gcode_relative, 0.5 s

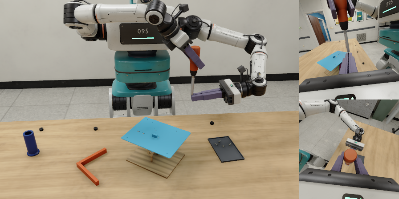R 407 190 1110, -17 63 -76, 97 25 0, 37. L 410 189 963, 0 -99 -15, -100 0 0, 2. Base. Camera 1356 -65 1503, -87 7 -50, 8 100 0

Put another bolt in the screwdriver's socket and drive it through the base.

T1 G91 G1 X0.0 Y0.0 Z0.0 A0.0 B0.0 C0.0 S27.8
T2 G91 G1 X1.7 Y-3.4 Z3.4 A-5.9 B-0.2 C0.2 S3.8
